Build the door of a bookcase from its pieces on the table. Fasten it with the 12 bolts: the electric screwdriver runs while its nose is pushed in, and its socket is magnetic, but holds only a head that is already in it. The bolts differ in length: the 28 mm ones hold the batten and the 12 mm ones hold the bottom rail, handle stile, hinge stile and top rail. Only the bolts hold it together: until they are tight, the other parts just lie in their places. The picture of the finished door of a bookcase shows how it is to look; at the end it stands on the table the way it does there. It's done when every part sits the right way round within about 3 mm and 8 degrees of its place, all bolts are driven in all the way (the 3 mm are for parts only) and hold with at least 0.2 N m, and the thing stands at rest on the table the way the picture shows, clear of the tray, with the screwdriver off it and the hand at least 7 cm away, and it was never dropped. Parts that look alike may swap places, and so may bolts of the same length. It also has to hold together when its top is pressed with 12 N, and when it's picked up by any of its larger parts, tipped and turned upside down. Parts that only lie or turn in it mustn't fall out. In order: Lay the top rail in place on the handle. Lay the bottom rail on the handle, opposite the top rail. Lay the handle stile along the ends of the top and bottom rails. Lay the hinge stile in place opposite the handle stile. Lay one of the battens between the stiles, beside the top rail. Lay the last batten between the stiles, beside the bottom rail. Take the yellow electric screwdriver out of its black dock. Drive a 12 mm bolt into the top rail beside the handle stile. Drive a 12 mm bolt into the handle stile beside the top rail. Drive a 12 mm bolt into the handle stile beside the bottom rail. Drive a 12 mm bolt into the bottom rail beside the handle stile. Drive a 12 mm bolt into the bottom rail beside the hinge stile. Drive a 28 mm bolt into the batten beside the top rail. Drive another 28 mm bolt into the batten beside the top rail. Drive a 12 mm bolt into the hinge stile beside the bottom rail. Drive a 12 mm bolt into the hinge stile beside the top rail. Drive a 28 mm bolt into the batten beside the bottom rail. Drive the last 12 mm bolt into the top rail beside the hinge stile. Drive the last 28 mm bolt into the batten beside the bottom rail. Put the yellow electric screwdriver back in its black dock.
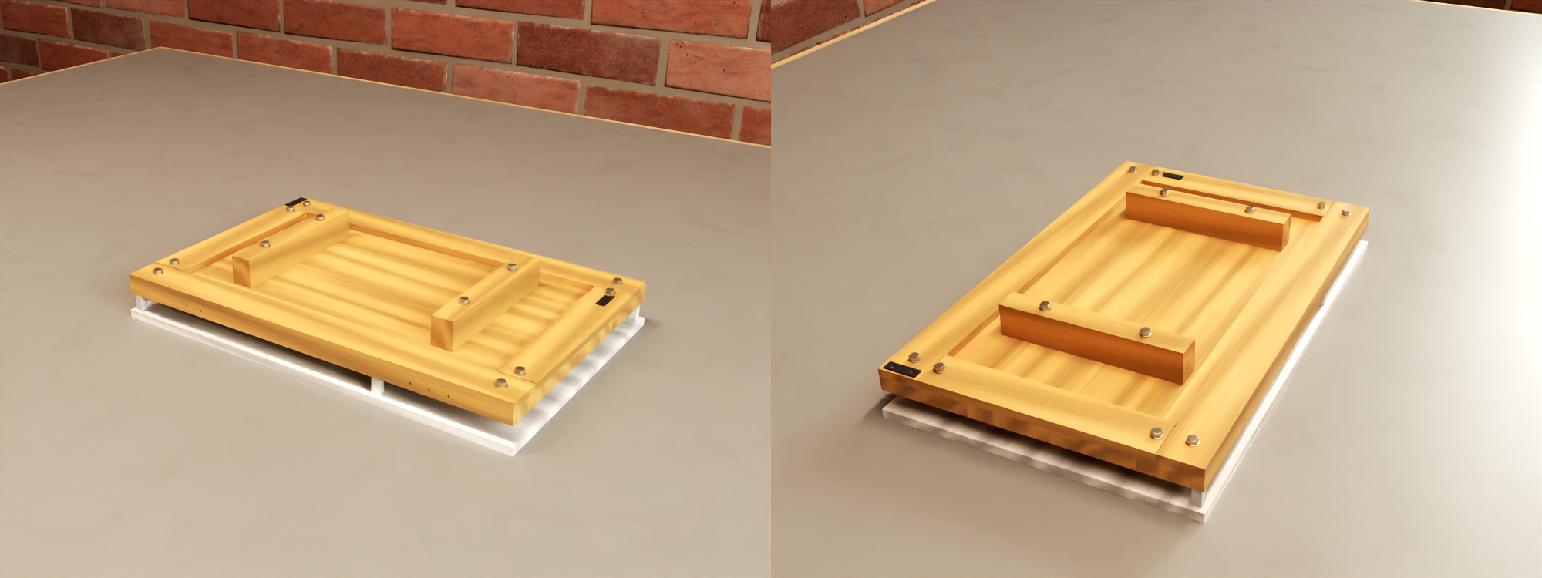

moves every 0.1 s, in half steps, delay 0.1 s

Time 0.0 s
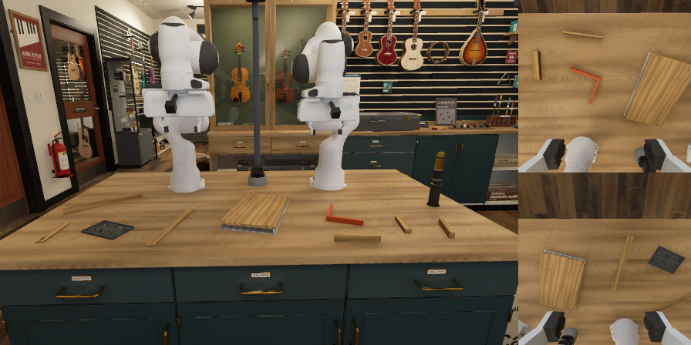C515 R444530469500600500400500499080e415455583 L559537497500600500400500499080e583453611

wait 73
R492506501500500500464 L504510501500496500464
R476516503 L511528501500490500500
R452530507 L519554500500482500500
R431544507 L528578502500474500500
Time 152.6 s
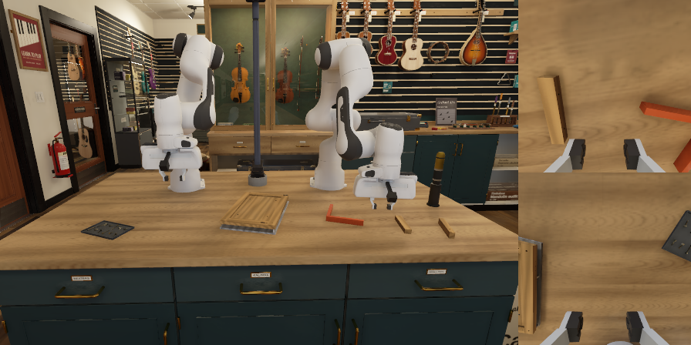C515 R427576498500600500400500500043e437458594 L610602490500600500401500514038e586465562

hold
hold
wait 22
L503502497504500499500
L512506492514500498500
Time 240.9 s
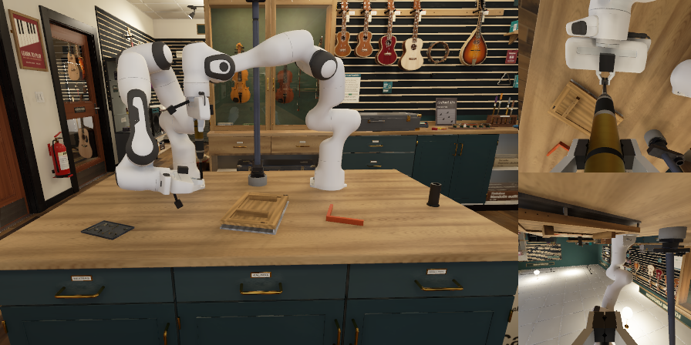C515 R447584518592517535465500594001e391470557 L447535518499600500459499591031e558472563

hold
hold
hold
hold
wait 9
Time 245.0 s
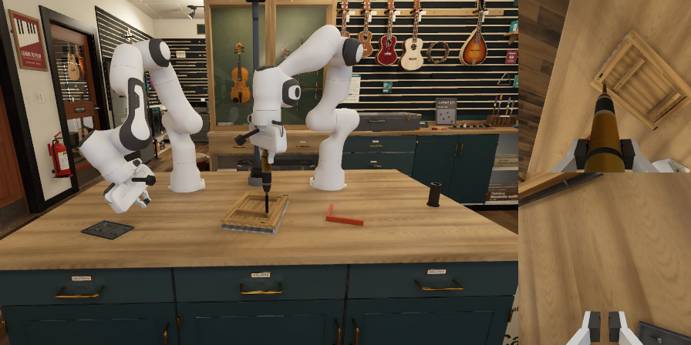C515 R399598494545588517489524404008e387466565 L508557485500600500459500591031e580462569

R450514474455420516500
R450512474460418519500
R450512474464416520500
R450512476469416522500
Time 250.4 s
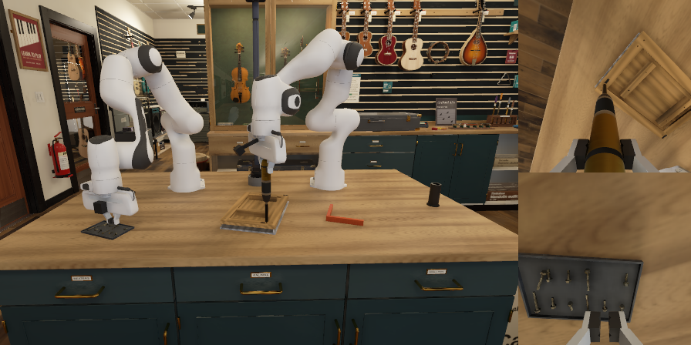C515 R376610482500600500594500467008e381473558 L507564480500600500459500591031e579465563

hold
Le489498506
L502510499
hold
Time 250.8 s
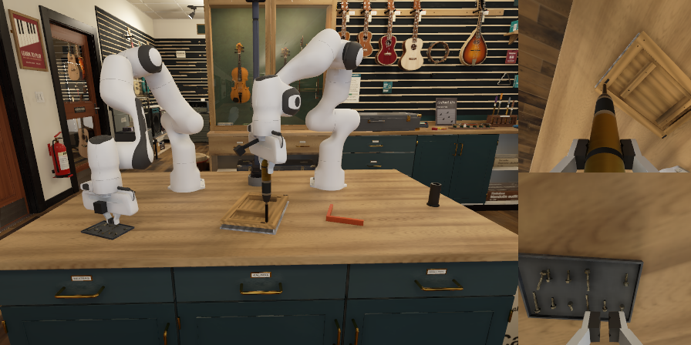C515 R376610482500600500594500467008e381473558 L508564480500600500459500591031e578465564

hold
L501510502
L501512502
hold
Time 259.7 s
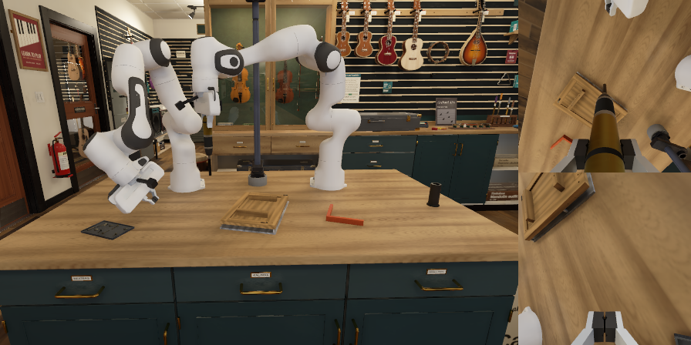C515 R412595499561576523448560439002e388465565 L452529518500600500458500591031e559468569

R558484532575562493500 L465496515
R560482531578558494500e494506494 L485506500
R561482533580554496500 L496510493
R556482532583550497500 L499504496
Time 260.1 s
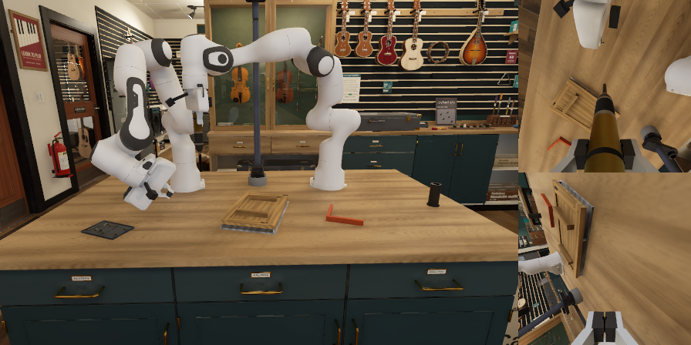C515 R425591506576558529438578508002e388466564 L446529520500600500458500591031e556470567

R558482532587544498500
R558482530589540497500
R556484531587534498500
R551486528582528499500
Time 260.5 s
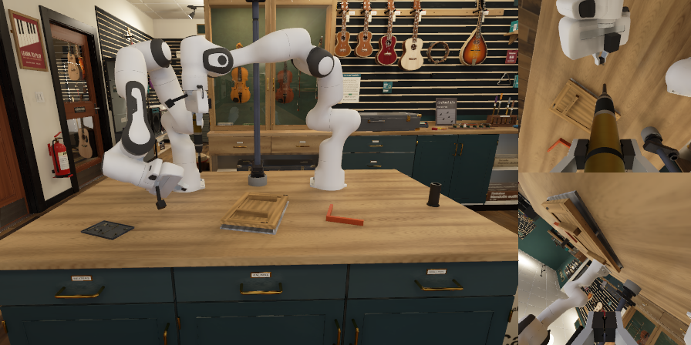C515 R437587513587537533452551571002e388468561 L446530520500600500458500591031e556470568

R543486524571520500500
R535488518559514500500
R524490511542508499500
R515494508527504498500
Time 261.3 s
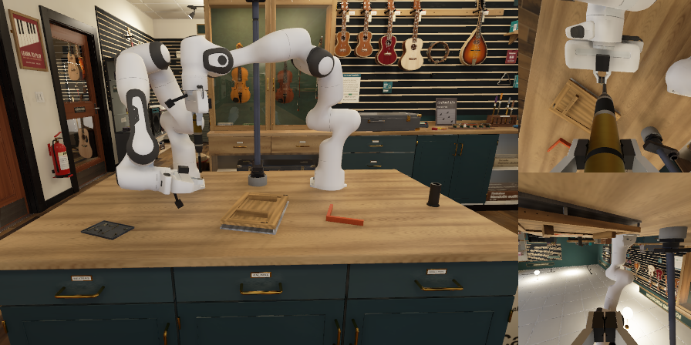C515 R447583518592517535465500594002e388470558 L446530520500600500458500591031e556470568

hold
hold
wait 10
L505506494
L509514489
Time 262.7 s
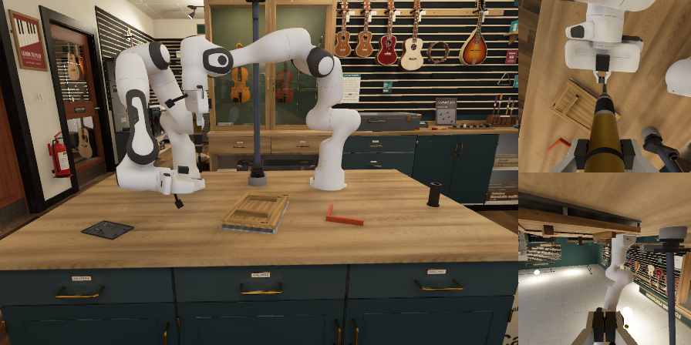C515 R447584518592517535465500594002e388470558 L446530520500600500458500591031e556470567

L511516488
L505514494
L501510497
L500508500
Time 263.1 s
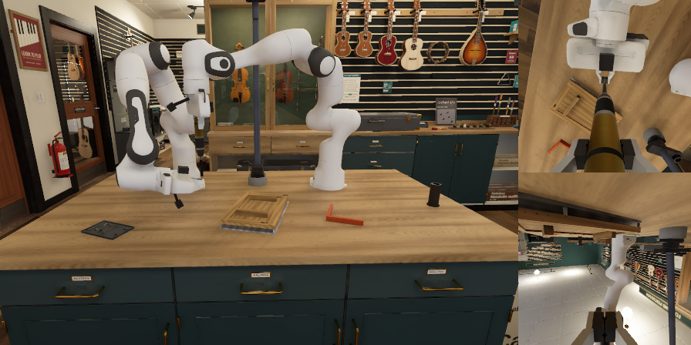C515 R447584518592517535465500594002e388470558 L447533518500600500458500591031e557470567

L500504500
R500498500
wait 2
Le499496509
hold
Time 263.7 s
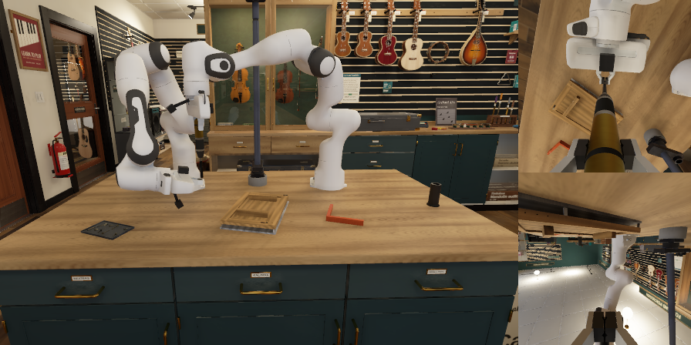C515 R447584518592517535465500594002e388470558 L447534518500600501458499591031e557470567

hold
hold
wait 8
L500506500
L500512500
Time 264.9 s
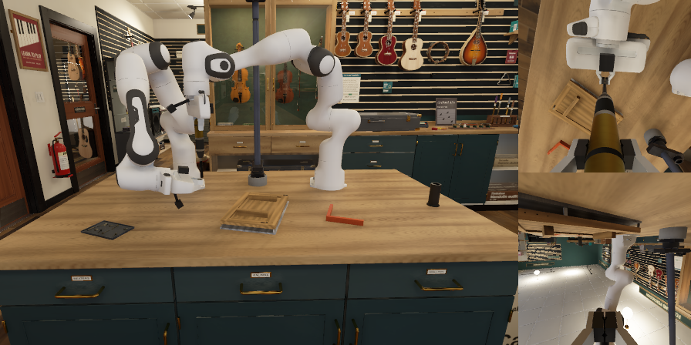C515 R447584518592517535465500594002e388470558 L447534518500600500458500591031e556470568

L500514500
L500512500
hold
hold
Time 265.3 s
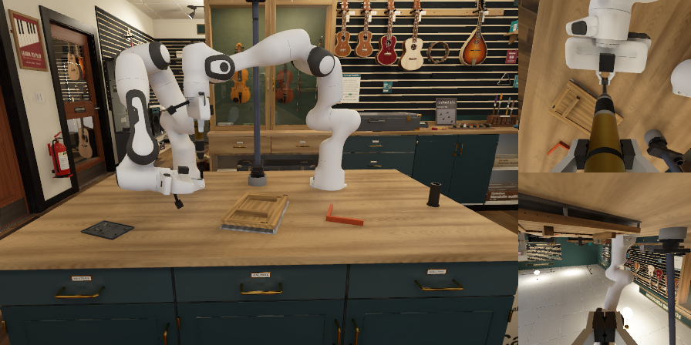C515 R447584518592517535465500594002e388470558 L447535518500600500458500591031e556470568

L501504497
L501500497
L502498499
hold
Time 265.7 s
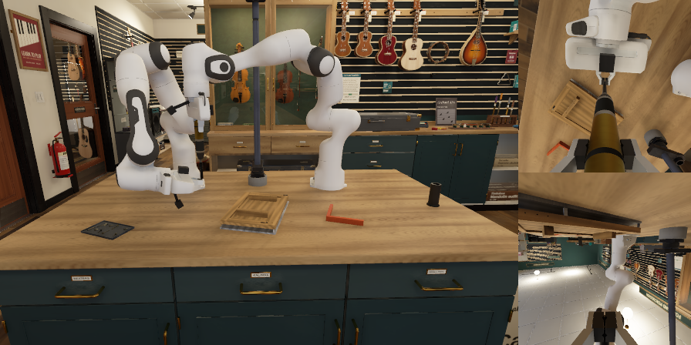C515 R447584518592517535465500594002e388470558 L447535518500600501458499591031e556470568

L500502500
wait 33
L500500500
R500498500500500500515 L500498500
L500496500
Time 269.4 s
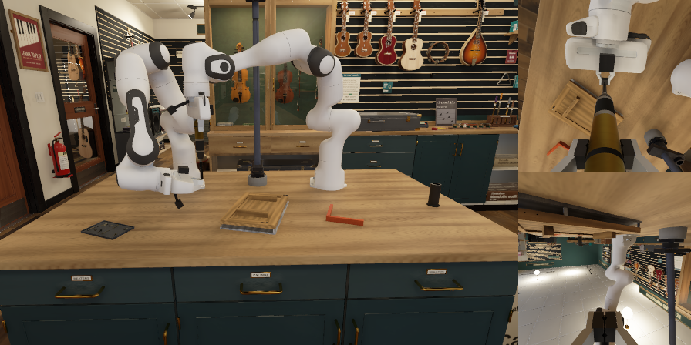C515 R447584518592517535465500594002e388470558 L447535518500600500458500591031e556470568

R500500500
hold
hold
R488500495 L509496501
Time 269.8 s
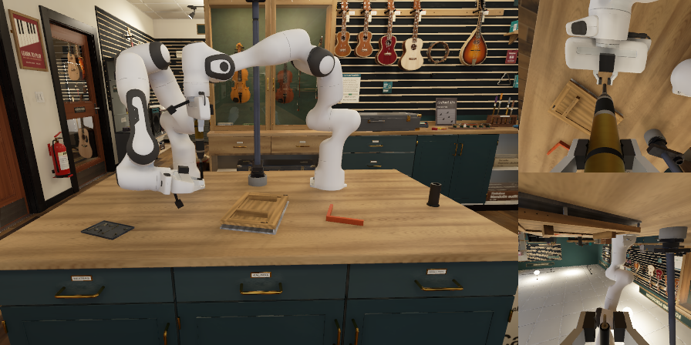C515 R447583518592517535465500594017e388470558 L447535518500600500458500591031e556470568

R469500489496500499500 L525494507
R452504482479496500500 L540498502
R445508480456490499500 L553506489
R443512480435484500500 L567514473500500500500
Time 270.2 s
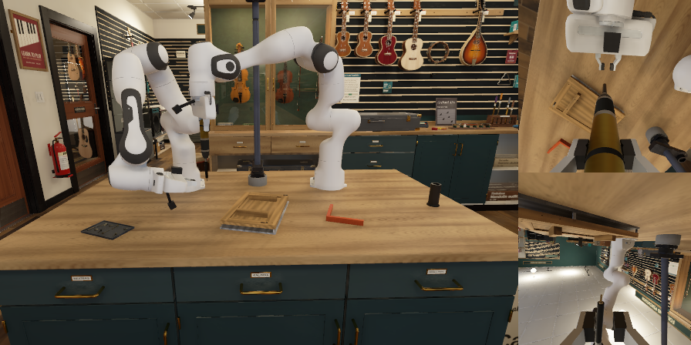C515 R439584515591522535462516591017e386470559 L455536518500600500459500591031e562466571

R444516482420478500492 L580518460
R447518485414472500500e499486523 L589520455
R448520487414466500500 L592520452
R448520487416462501500 L592520452
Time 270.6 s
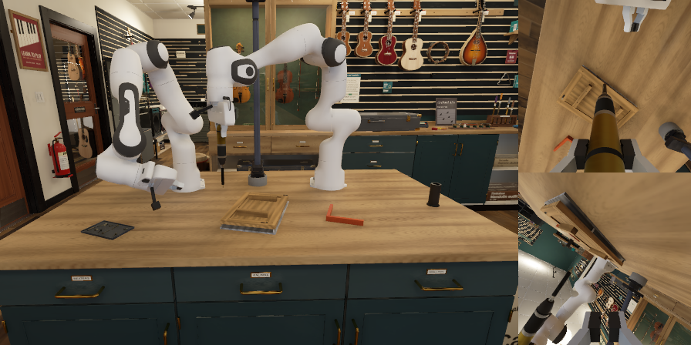C515 R425589511584545532445568548007e386467563 L476541508499600500459500591031e569461576

R448518487417458503500 L592520452
R445516486420454504500 L590522453
R445516484425448507500 L586524454
R447516485427444508500 L584526454
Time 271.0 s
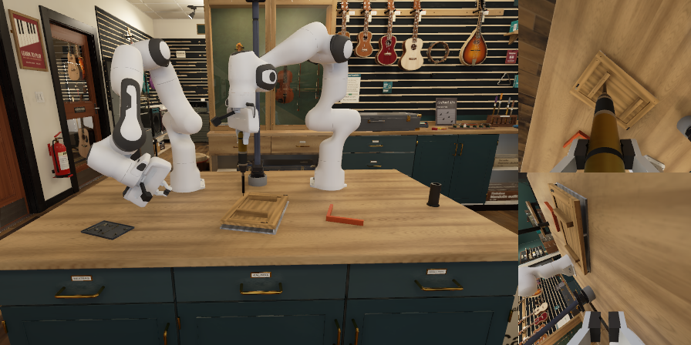C515 R415592509573562528438578490007e387465567 L492545499499600500459500591031e574459579

R447516485429442508500 L584524454
R446516488433438508500 L580524456
R446518488438434509500 L567526460
R446518488440430510500 L547530464
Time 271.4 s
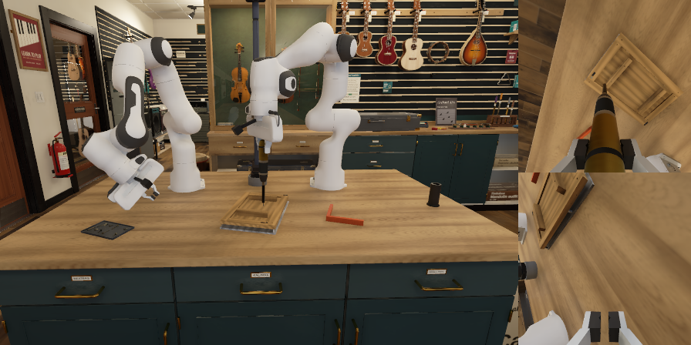C515 R402596505556580521459549423007e388463569 L510552488499600500459500591031e578458578

R445516486443428514500 L525532467
R447516485448426514500 L512528473
R445516484452424515500 L503518482
R445516484457422518500e486504502 L501506489
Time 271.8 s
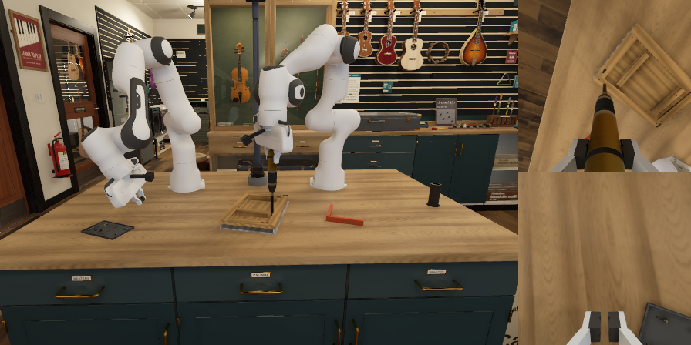C515 R391599502539591515501516401007e388463570 L513557483500600500459500591031e578460573

R445514484460420521500
R446512481465418522500
R446512481469416522500
R447514485476418522500
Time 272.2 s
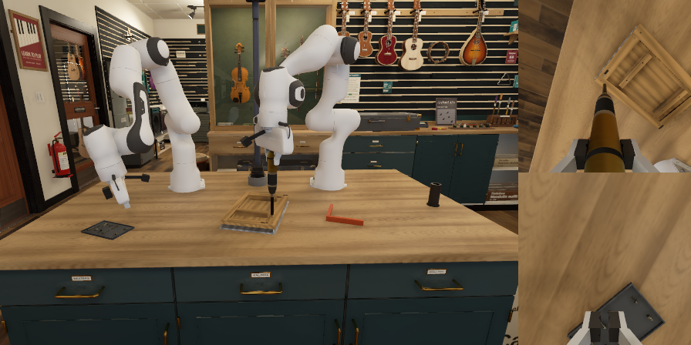C515 R379602498518598507559495420007e385464570 L513558483500600500459500591031e578461572

R450518488482424522500
R459524490488438521500
R473532494492456515500
R484532497495476510500
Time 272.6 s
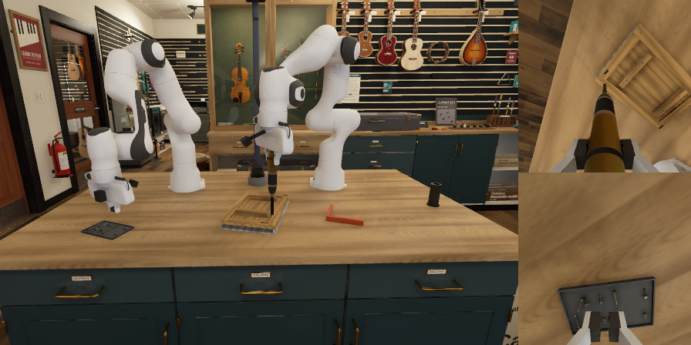C515 R371606496502600501590499456007e381467567 L513558483500600500459500591031e578461572

R493524498497492505500
R498514501
R501506502500500500500
hold
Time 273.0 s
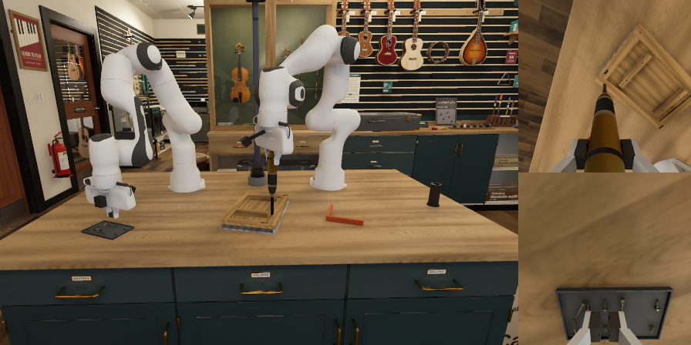C515 R370610496500600500592500460007e380469565 L513558483500600500459500591031e578461572

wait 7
L499500498
L499504490
L498508482
L501510483
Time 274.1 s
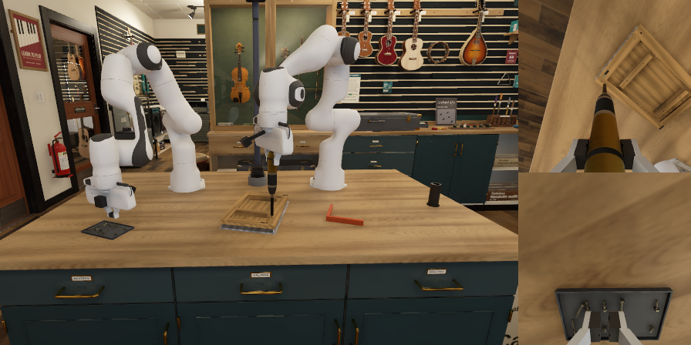C515 R370610496500600500592500460007e380469565 L512558481500600500459500591031e578462570

L501508489
L499506496
L500506500
L501504502
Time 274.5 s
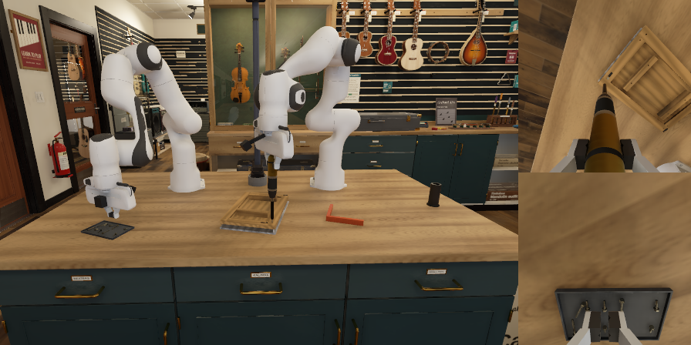C515 R370610496500600500592500460007e380469565 L512561480500600500459500591031e578462568

L500504500
hold
hold
hold
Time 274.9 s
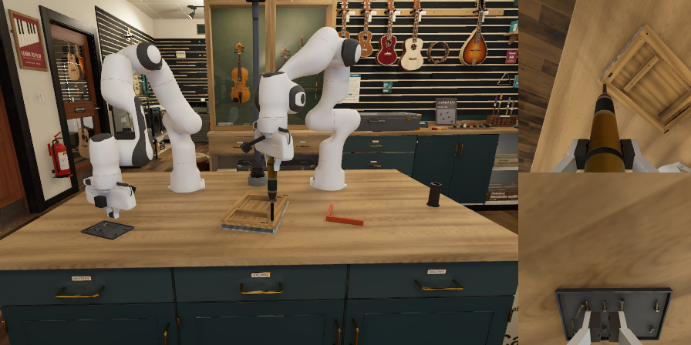C515 R370610496500600500592500460007e380469565 L512562480500600500459500591031e578463568

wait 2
L500500500
L500506500
L500510500
L500512500
L500512500
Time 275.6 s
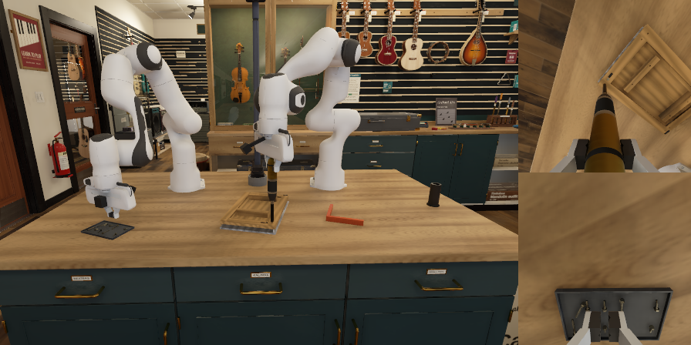C515 R370610496500600500592500460007e380469565 L512563480500600500459500591031e577463567

L501514502
hold
hold
L500510500
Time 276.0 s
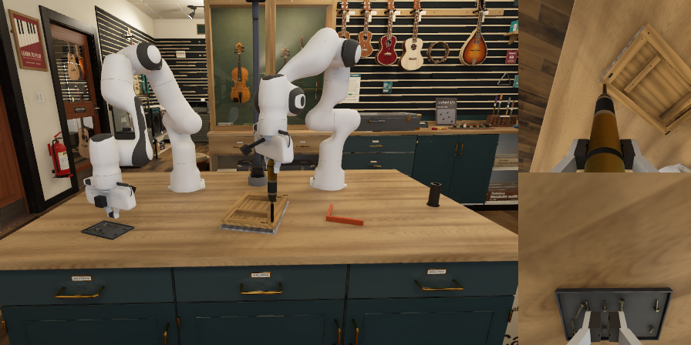C515 R370610496500600500592500460007e380469565 L512563480500600500459500591031e577463567

hold
L501512502
hold
hold
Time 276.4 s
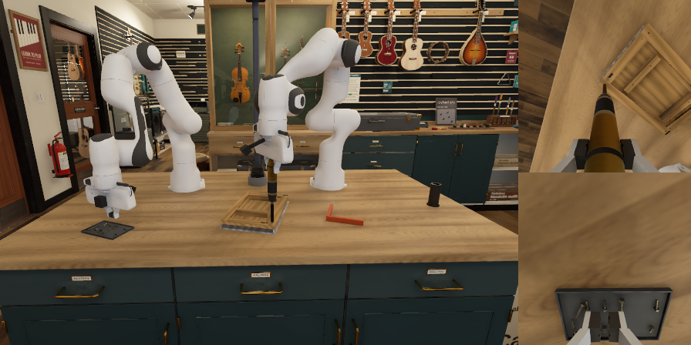C515 R370610496500600500592500460007e380469565 L512564480500600500459500591031e577463567

hold
hold
hold
hold
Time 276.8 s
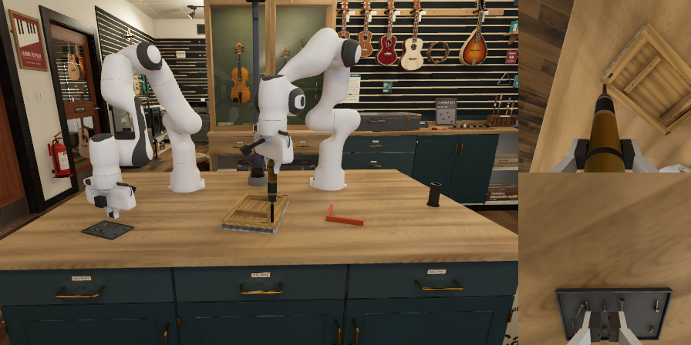C515 R370610496500600500592500460007e380469565 L512564480500600500459500591031e577463567

hold
hold
Le490500503
L500512500
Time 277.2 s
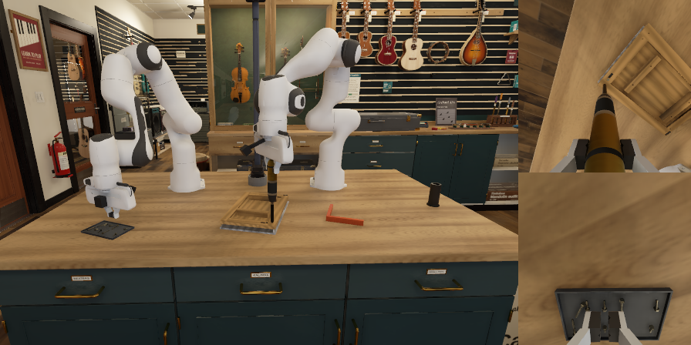C515 R370610496500600500592500460007e380469565 L512564480500600500459500591031e577463567

hold
hold
L501510502
hold
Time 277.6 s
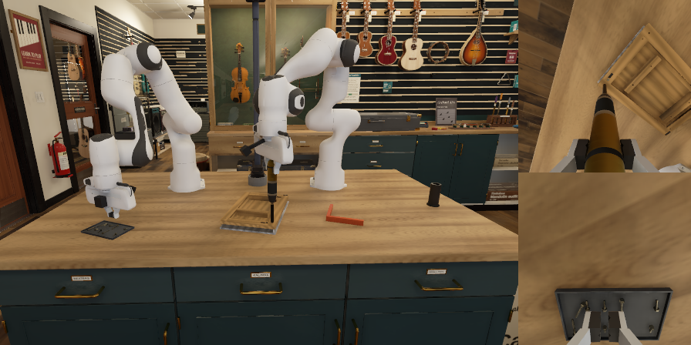C515 R370610496500600500592500460007e380469565 L512564479500600500459500591031e576463567

hold
L501510502
hold
hold
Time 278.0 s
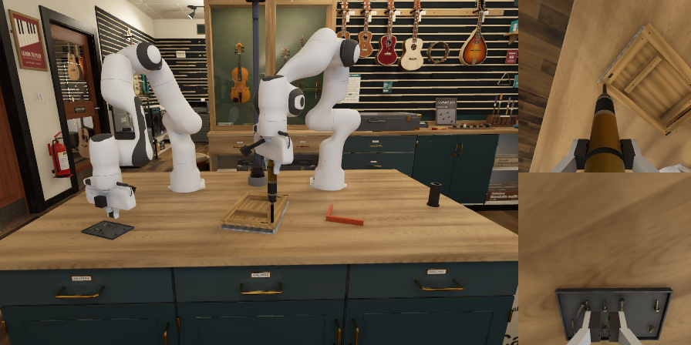C515 R370610496500600500592500460007e380469565 L512564480500600500459500591031e576463567

hold
L500512500
hold
hold
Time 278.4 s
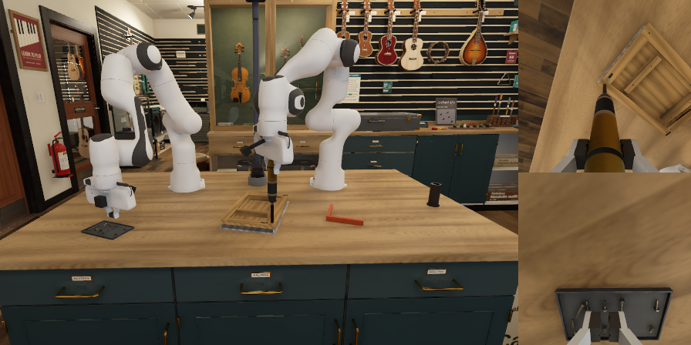C515 R370610496500600500592500460007e380469565 L512564479500600500459500591031e576463567

hold
hold
L501512502
hold
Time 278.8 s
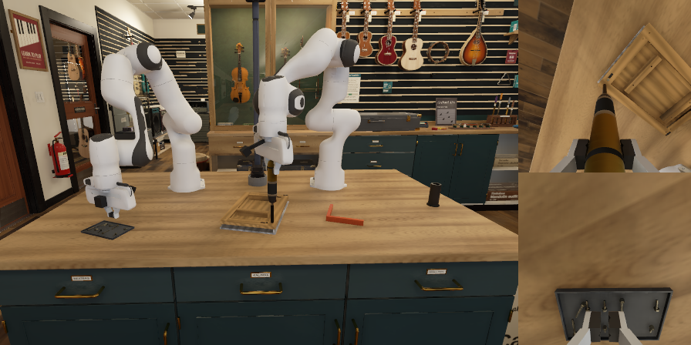C515 R370610496500600500592500460007e380469565 L512565479500600500459500591031e576463567

hold
R499502498
R499512496
R498522492
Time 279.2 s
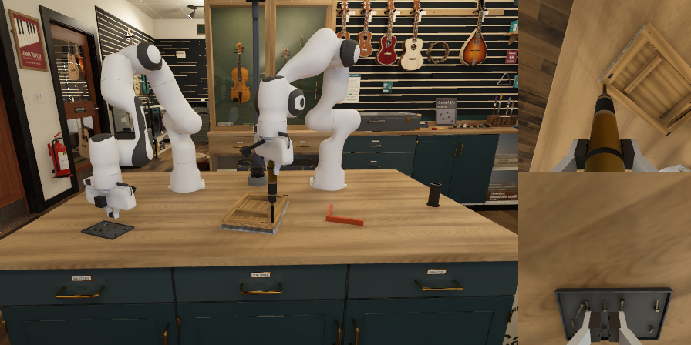C515 R370610496500600500592500460007e379470564 L512565480500600500459500591031e576463567

R496528495 L501512502
R496526495
R499518496
R500512500
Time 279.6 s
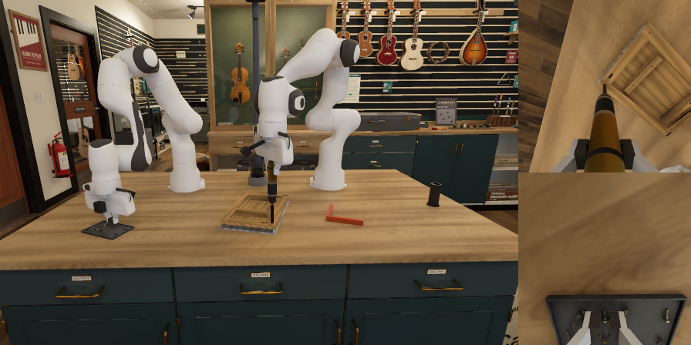C515 R369616495500600500592500460007e377474560 L512565480500600500459500591031e576463567

R500508500
hold
hold
R500500500
